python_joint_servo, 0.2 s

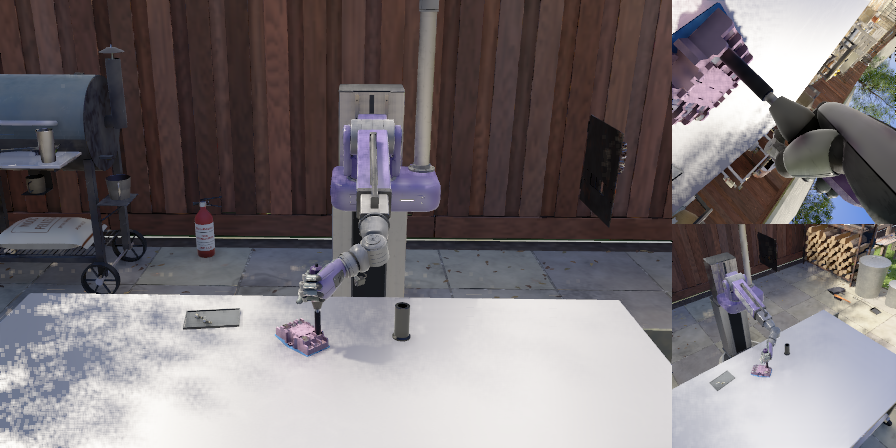R joints 0 72 70 -81 -57 2, 651 -202 148, -12 -98 -15, 95 -7 -29, 0, tips 36 65 102, 19 31 76, 6 29 74, -8 25 70, -21 27 70. Torso joints 655. Base. Camera 2134 -53 877, -94 -3 -35, -3 100 0
arm.servo_j([0.002, 1.256, 0.070, -1.413, -0.993, 0.041])
arm.gripper.move(0.000)
arm.move_thumb(0.036, 0.065, 0.102)
arm.move_index(0.019, 0.031, 0.076)
arm.move_middle(0.006, 0.029, 0.074)
arm.move_ring(-0.008, 0.025, 0.070)
arm.move_little(-0.021, 0.027, 0.070)
torso.move(0.655)
base.move(0.000, 0.000, 0.000)

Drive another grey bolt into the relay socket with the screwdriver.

arm.servo_j([0.000, 1.247, 0.071, -1.428, -0.999, 0.054])
arm.move_thumb(0.034, 0.074, 0.097)
arm.move_index(0.019, 0.030, 0.054)
arm.move_middle(0.006, 0.029, 0.070)
arm.move_ring(-0.008, 0.028, 0.052)
arm.move_little(-0.017, 0.027, 0.048)
